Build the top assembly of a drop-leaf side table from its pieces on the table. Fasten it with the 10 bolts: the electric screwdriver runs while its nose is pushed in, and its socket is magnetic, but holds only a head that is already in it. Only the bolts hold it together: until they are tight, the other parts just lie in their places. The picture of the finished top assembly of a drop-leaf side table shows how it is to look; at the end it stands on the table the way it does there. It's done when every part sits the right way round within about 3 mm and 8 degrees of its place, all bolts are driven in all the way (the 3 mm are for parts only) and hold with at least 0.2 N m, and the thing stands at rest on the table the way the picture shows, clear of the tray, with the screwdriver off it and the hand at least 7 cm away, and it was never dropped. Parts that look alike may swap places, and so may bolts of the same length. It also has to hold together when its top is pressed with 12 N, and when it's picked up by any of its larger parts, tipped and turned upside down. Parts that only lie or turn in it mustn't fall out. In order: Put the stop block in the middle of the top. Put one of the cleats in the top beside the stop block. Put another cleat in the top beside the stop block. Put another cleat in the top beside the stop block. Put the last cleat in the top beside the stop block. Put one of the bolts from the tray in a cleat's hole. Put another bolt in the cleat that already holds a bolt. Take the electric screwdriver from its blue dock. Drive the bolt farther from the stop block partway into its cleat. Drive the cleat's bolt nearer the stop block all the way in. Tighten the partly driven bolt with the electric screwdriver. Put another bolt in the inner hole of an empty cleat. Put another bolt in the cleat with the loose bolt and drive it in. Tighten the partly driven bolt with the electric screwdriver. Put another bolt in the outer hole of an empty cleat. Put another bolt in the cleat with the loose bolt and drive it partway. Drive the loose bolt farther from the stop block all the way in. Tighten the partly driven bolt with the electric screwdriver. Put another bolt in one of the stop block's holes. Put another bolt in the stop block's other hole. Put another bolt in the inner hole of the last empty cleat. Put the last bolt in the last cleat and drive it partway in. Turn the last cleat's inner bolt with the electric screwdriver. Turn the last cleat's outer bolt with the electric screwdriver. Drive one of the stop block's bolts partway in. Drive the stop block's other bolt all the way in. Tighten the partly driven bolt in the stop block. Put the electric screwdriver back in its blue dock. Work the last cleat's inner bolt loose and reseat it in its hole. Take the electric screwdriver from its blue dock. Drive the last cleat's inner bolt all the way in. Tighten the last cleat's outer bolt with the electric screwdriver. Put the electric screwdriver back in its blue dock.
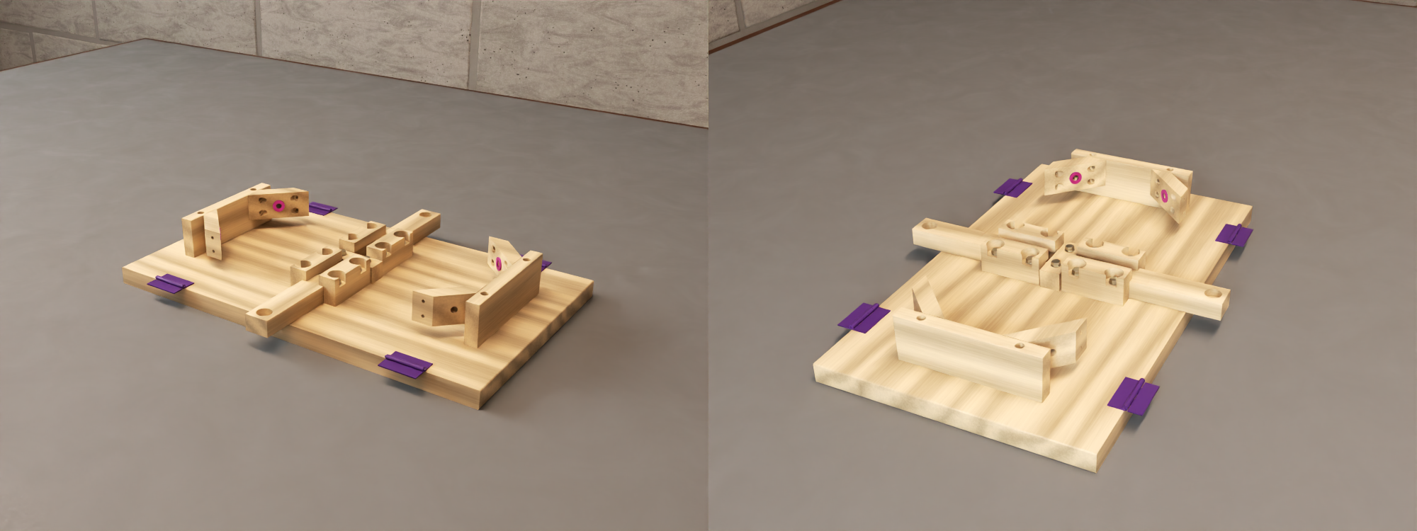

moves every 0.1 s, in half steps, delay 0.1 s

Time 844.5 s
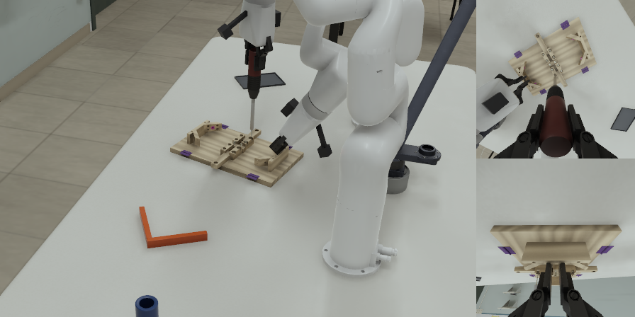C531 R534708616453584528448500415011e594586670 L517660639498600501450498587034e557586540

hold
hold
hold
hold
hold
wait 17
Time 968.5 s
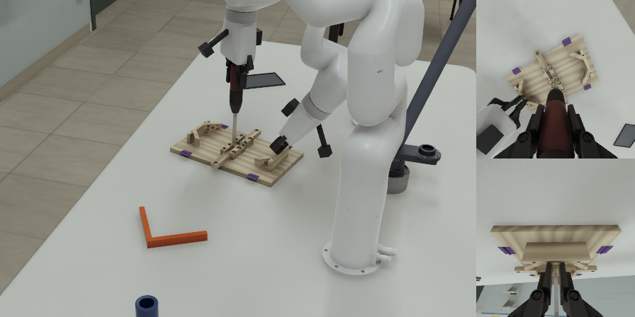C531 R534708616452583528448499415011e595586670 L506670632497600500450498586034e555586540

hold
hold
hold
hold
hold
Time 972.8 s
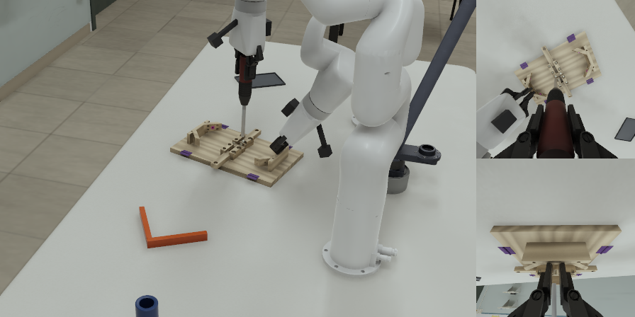C531 R534708616452583528448499415011e595586670 L511663630497600499450499586034e560585537

hold
hold
hold
hold
hold
hold
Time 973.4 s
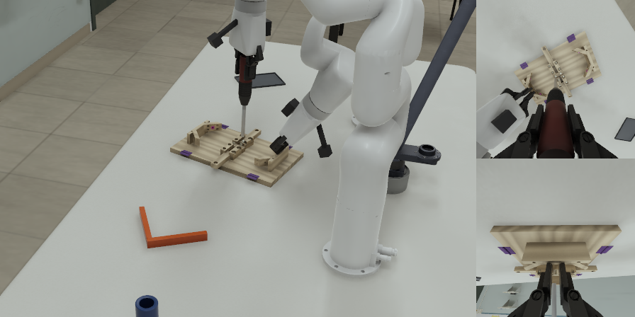C531 R534708616452583528448499415011e595586670 L511663630497600499450499586034e560585537

hold
hold
hold
hold
hold
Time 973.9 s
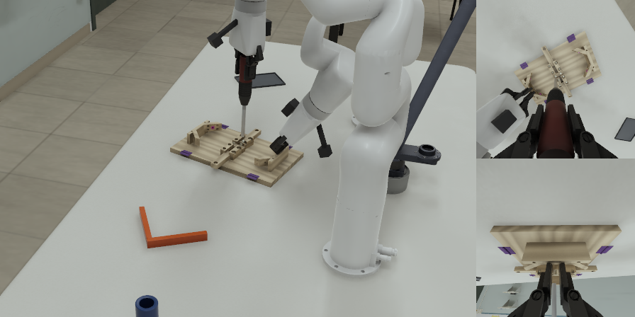C531 R534708616452583528448499415011e595586670 L511663630497600499450499586034e560585537

hold
hold
L500500500
L497504499
L497508499
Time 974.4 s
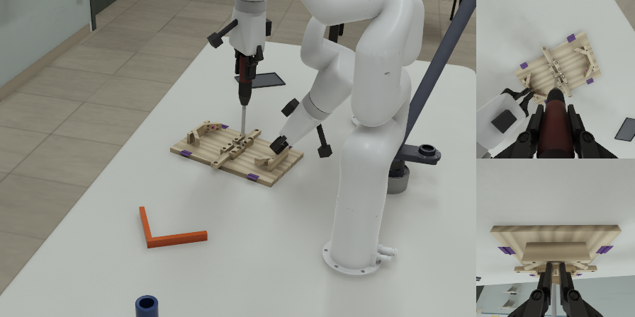C531 R534708616452583528448499415011e595586670 L511664630497600499450499586034e560585537

L496514499
L497516499
L497514497
L499510498
L497506499
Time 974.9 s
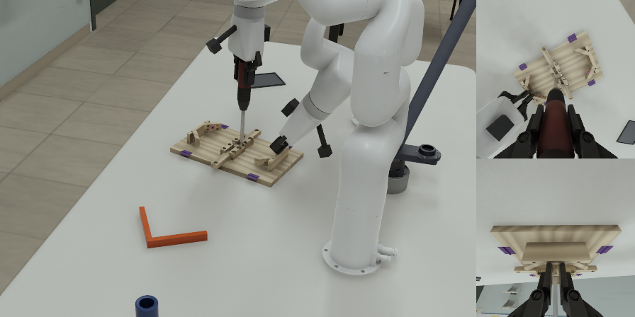C531 R534708616452583528448499415011e595586670 L510668630497600499450499586034e559585538

L500504500
L500500500
L500500500
hold
L500500500
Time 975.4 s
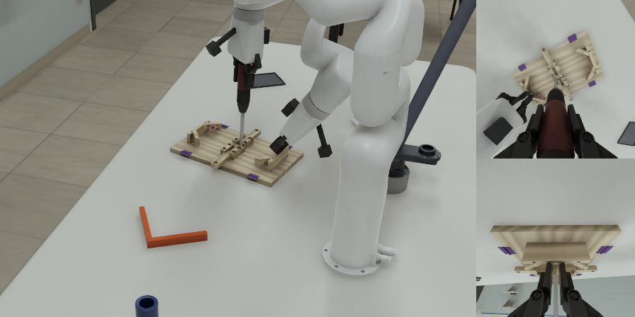C531 R534708616452583528448499415011e595586670 L510669630497600499450499586034e559585538

L500500500
L500502500
hold
hold
hold
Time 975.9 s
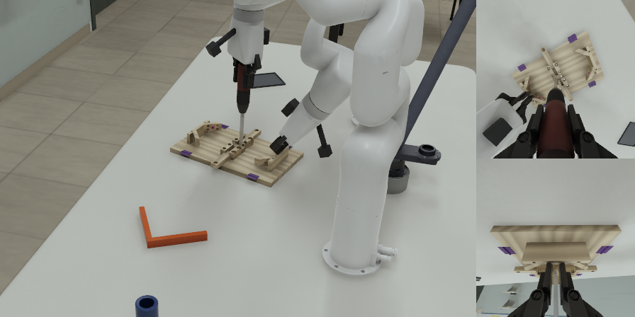C531 R534708616452583528448499415011e595586670 L510669630497600499450499586034e559585538

hold
hold
hold
hold
hold
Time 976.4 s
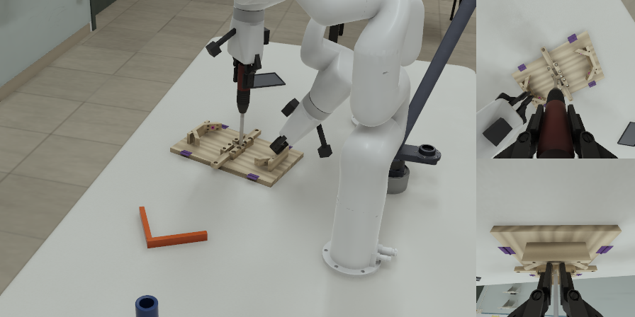C531 R534708616452583528448499415011e595586670 L510669630497600499450499586034e559585538

hold
hold
hold
hold
hold
hold
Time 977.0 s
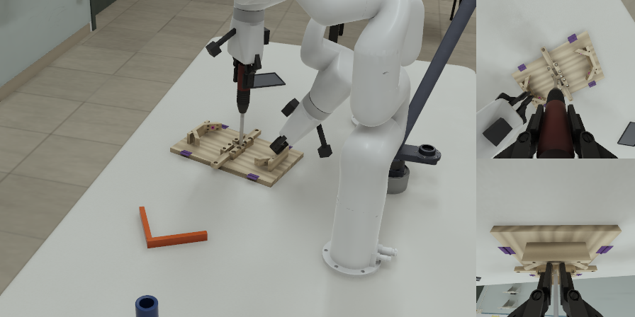C531 R534708616452583528448499415011e595586670 L510669630497600499450499586034e559585538

hold
hold
hold
hold
hold
hold
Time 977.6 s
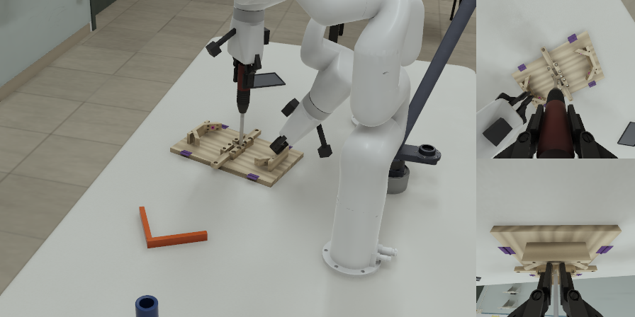C531 R534708616452583528448499415011e595586670 L510669630497600499450499586034e559585538

hold
hold
hold
hold
hold
hold
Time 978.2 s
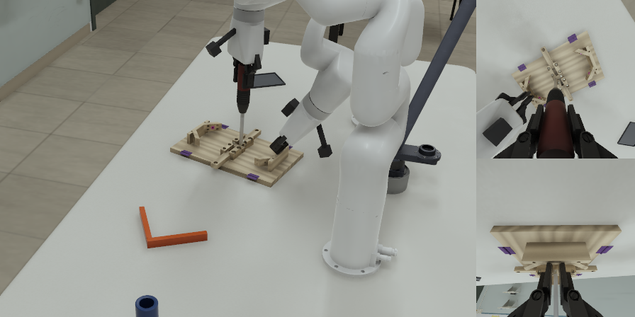C531 R534708616452583528448499415011e595586670 L510669630497600499450499586034e559585538

hold
hold
hold
hold
hold
hold
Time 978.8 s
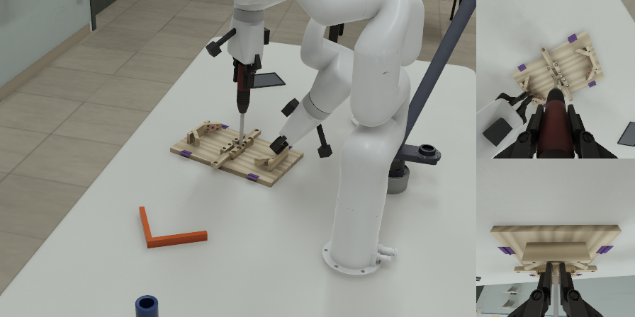C531 R534708616452583528448499415011e595586670 L510669630497600499450499586034e559585538

hold
hold
hold
hold
hold
hold
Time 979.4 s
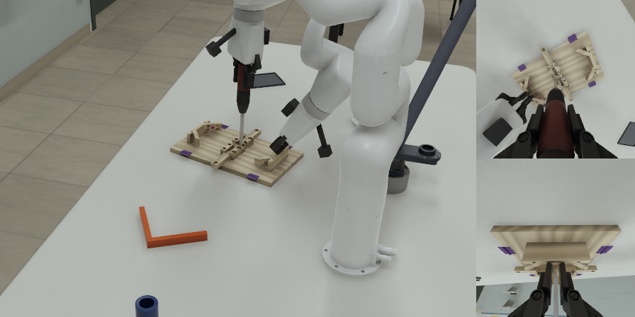C531 R534708616452583528448499415011e595586670 L510669630497600499450499586034e559585538

hold
hold
hold
hold
hold
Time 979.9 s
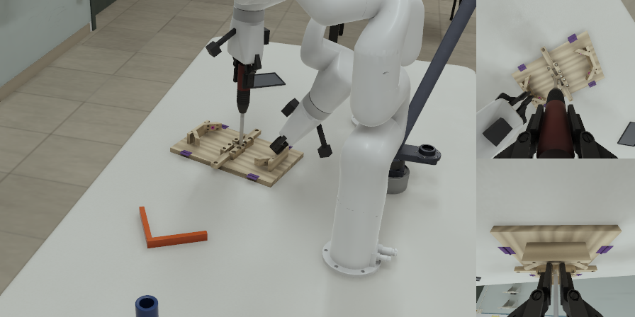C531 R534708616452583528448499415011e595586670 L510669630497600499450499586034e559585538

hold
hold
hold
hold
hold
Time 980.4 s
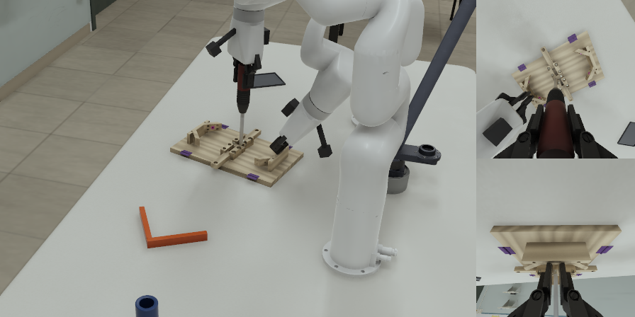C531 R534708616452583528448499415011e595586670 L510669630497600499450499586034e559585538

hold
hold
hold
hold
hold
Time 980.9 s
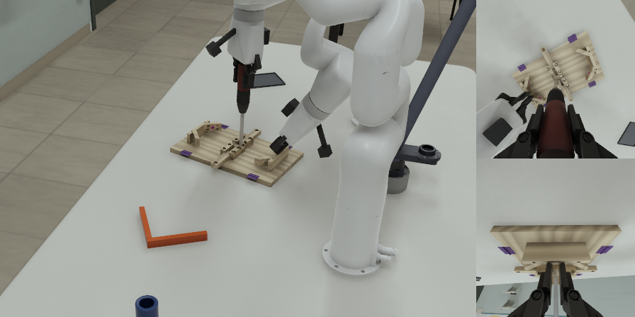C531 R534708616452583528448499415011e595586670 L510669630497600499450499586034e559585538

hold
hold
hold
hold
hold
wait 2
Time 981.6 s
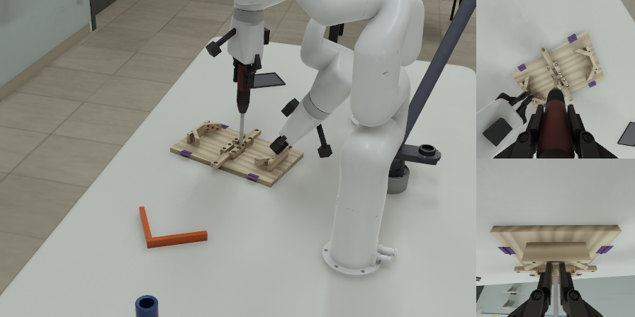C531 R534708616452583528448499415011e595586670 L510669630497600499450499586034e559585538

hold
hold
hold
hold
hold
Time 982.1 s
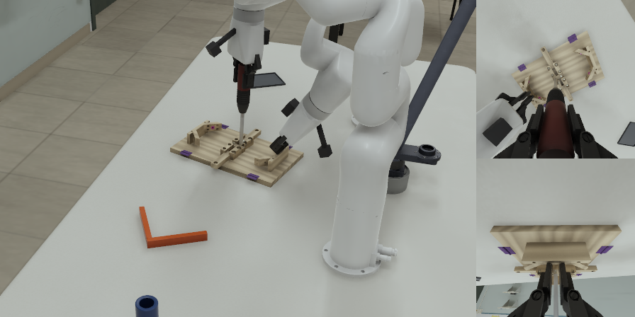C531 R534708616452583528448499415011e595586670 L510669630497600499450499586034e559585538

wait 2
L502502499
L501506497
L501510497
L501514497
L501514497
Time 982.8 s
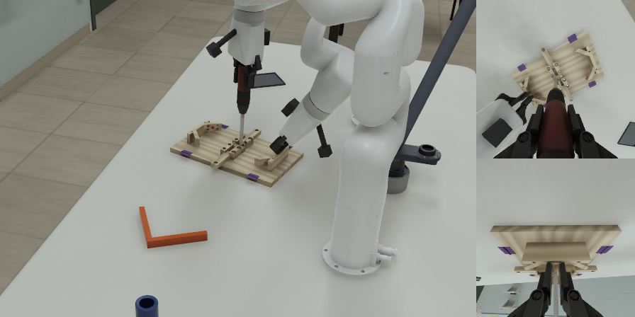C531 R534708616452583528448499415011e595586670 L510670630497600499450499586034e560585538

L501514497
L501512497
L503516495
hold
hold
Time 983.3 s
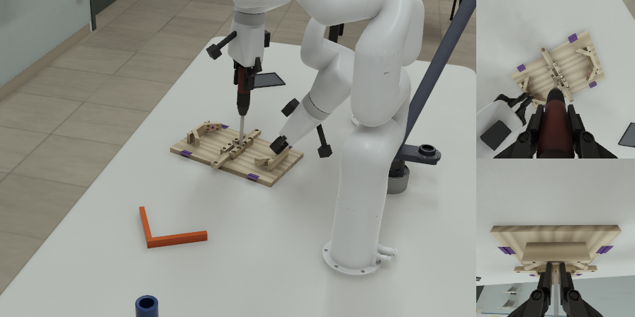C531 R534708616452583528448499415011e595586670 L511670629496600500450498586034e560585537

L501512497
hold
hold
hold
hold
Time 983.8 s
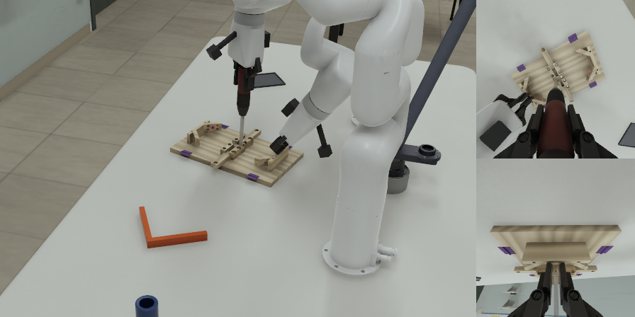C531 R534708616452583528448499415011e595586670 L510671629496600499450499586034e560585537

L503512497
hold
hold
L501512497
hold
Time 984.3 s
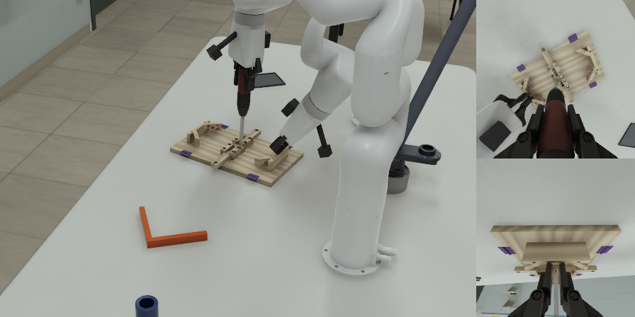C531 R534708616452583528448499415011e595586670 L511671629496600500450498586034e560585537

hold
hold
hold
L501512497
hold
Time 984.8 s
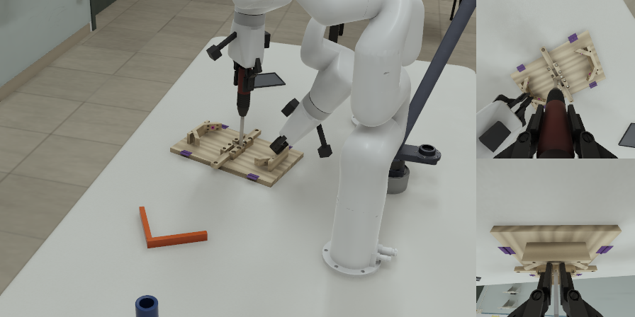C531 R534708616452583528448499415011e595586670 L510671629496600499450499586034e560585537

hold
hold
hold
hold
hold
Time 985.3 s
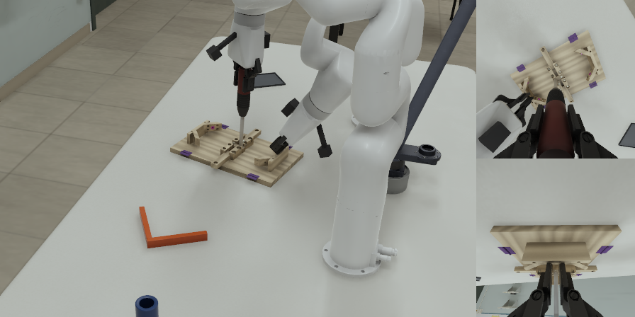C531 R534708616452583528448499415011e595586670 L510671629496600499450499586034e560585537

L501508497
L499504498
L499500498
L499498498
L500498500
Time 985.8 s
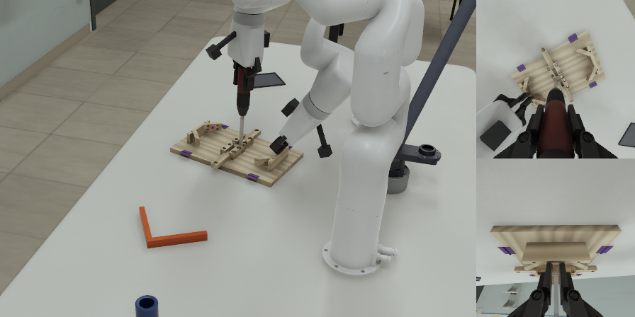C531 R534708616452583528448499415011e595586670 L510670629497600499450499586034e560585537

L498498501
hold
hold
hold
hold
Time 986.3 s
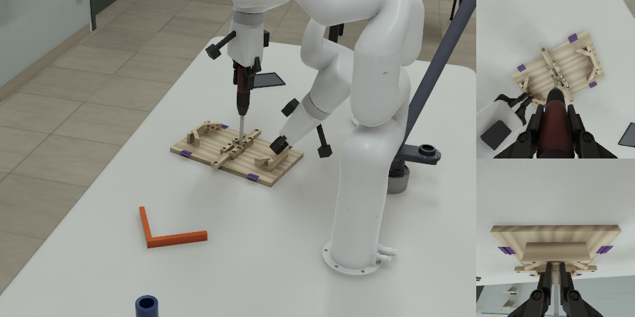C531 R534708616452583528448499415011e595586670 L510670629497600499450499586034e559585538

hold
hold
hold
hold
hold
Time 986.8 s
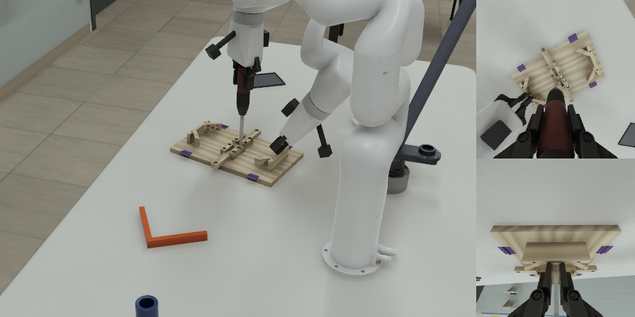C531 R534708616452583528448499415011e595586670 L510670630497600499450499586034e559585538

hold
hold
hold
hold
hold
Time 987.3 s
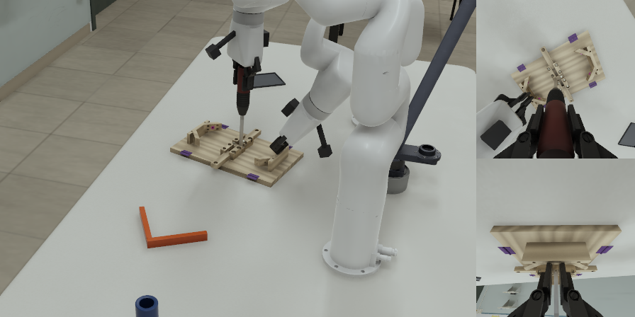C531 R534708616452583528448499415011e595586670 L510670630497600499450499586034e559585538

hold
hold
hold
hold
hold
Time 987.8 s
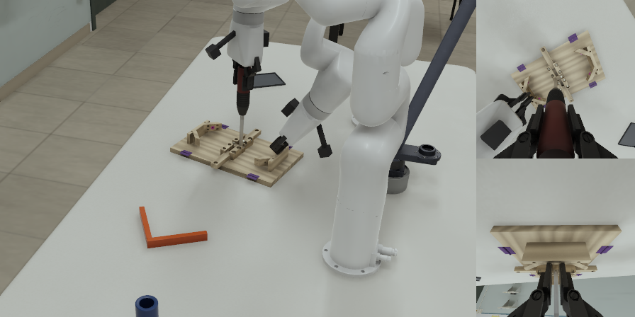C531 R534708616452583528448499415011e595586670 L510670630497600499450499586034e559585538

hold
hold
hold
hold
hold
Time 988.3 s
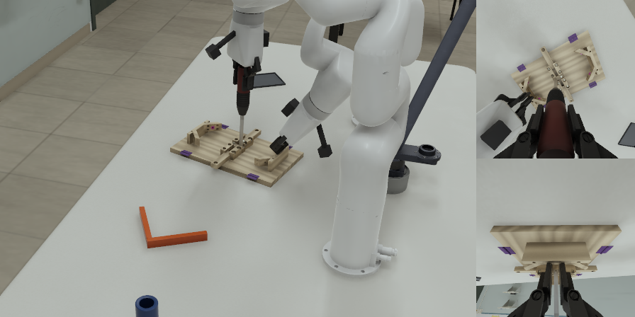C531 R534708616452583528448499415011e595586670 L510670630497600499450499586034e559585538

hold
hold
hold
hold
hold
hold
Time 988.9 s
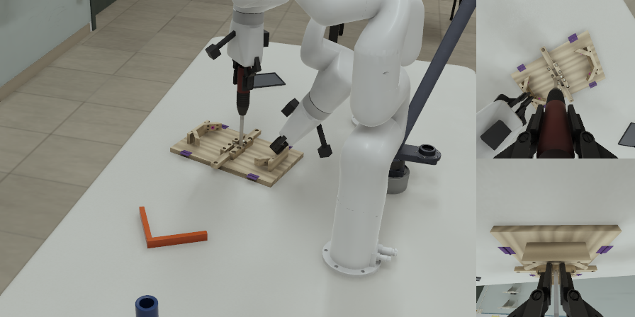C531 R534708616452583528448499415011e595586670 L510670630497600499450499586034e559585538

hold
L502500499
L501502497
L501506497
L501510497
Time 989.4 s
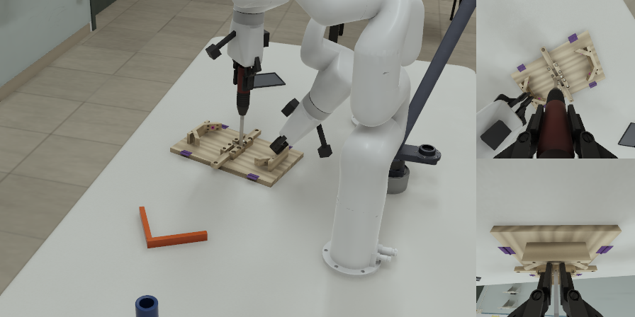C531 R534708616452583528448499415011e595586670 L510670629497600499450499586034e559585537

L503514497
L503516497
L503514497
hold
hold
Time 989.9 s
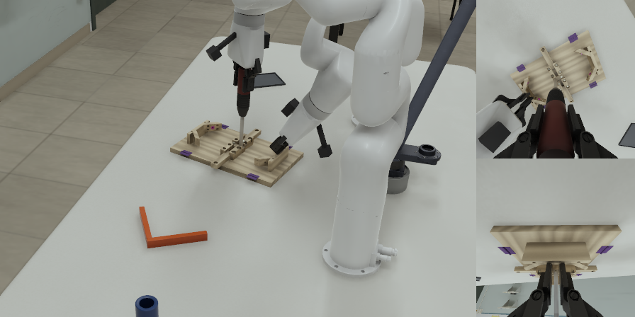C531 R534708616452583528448499415011e595586670 L510671629496600499450499586034e559585538

hold
hold
hold
L503512497
hold
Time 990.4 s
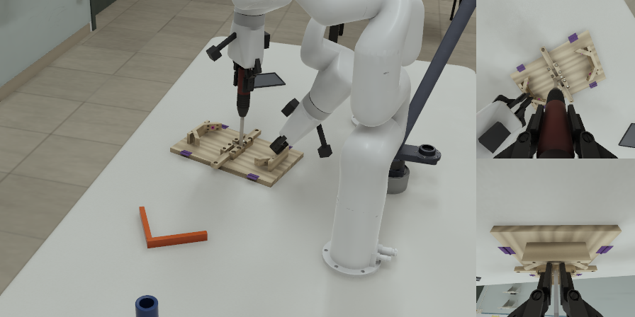C531 R534708616452583528448499415011e595586670 L510671629496600500450499586034e559585537

hold
hold
hold
hold
L503512497
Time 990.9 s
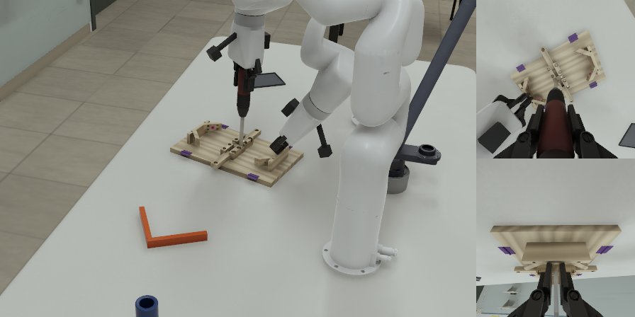C531 R534708616452583528448499415011e595586670 L511671629496600500450498586034e560585537

hold
hold
L503512497
L501512497
hold
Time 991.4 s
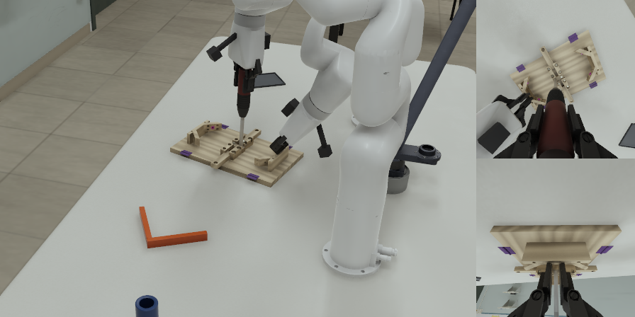C531 R534708616452583528448499415011e595586670 L511672629496600500450498586034e560585537

L501512497
hold
hold
hold
hold
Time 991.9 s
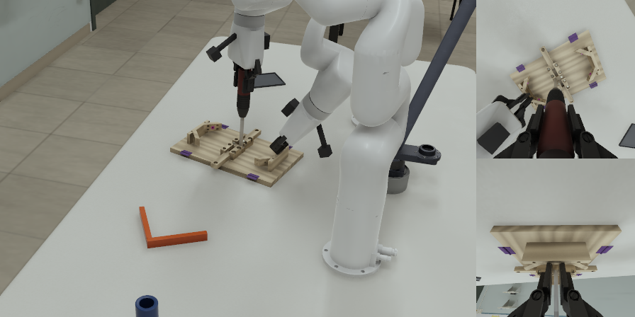C531 R534708616452583528448499415011e595586670 L510672629496600500449499586034e559585538

L503512495
hold
hold
hold
hold
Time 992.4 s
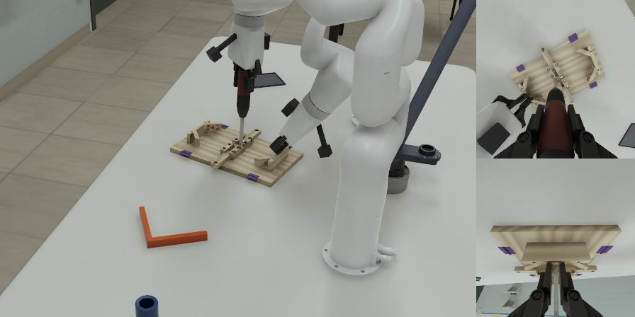C531 R534708616452583528448499415011e595586670 L510672629496600500450498586034e560585537

hold
hold
hold
hold
hold
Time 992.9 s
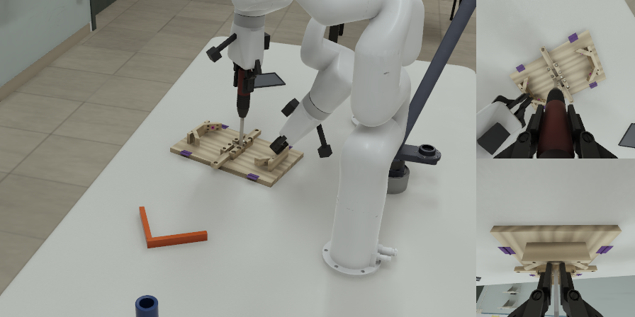C531 R534708616452583528448499415011e595586670 L510672629496600500450498586034e560585537

hold
hold
hold
L503508497
L505502496
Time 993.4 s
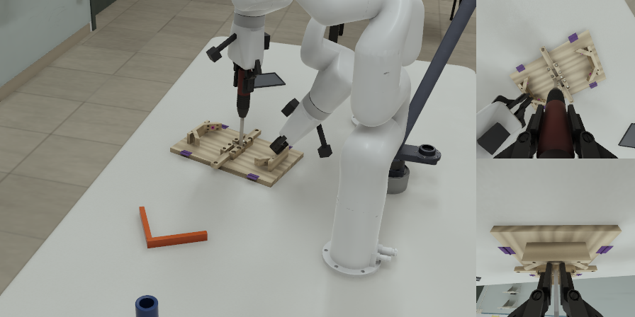C531 R534708616452583528448499415011e595586670 L510672629496600500450498586034e560585537

L505500496
L504500499
L500500500
L500498500
L500496500
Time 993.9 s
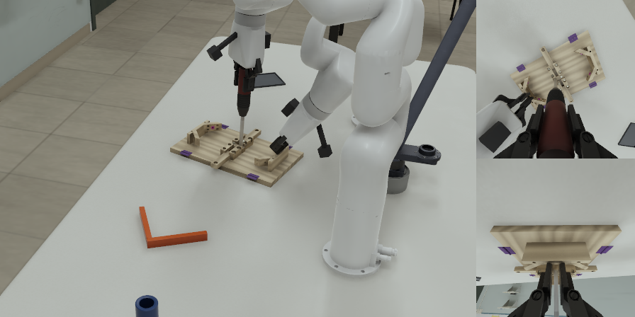C531 R534708616452583528448499415011e595586670 L511671629496600500450498586034e560585537

L502494499
L500490500
L500486500
L501482502
L501482502
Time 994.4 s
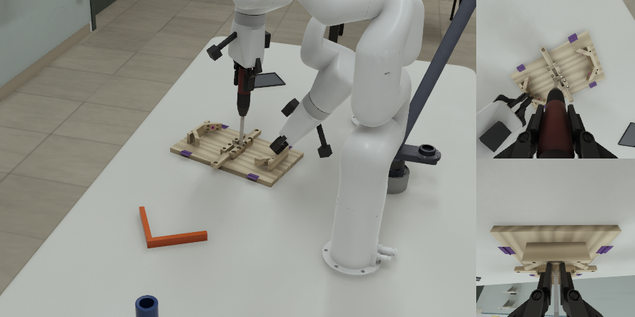C531 R534708616452583528448499415011e595586670 L511669629497600499450499586034e560585537

L497484503
L491478505
L483482512
L476494516
L476502516
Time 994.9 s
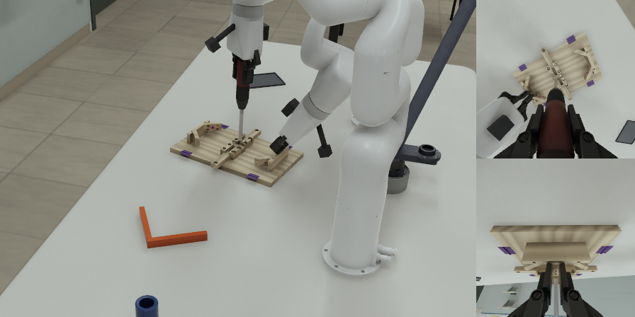C531 R534708616452583528448499415011e595586670 L508666631497600499450500586034e557585539

L483500514
L492496509
hold
L500498500
hold
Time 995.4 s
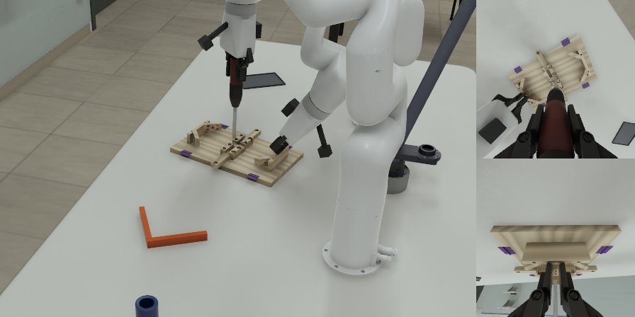C531 R534708616452583528448499415011e595586670 L505666633497600499450499586034e554586540

hold
hold
hold
hold
hold
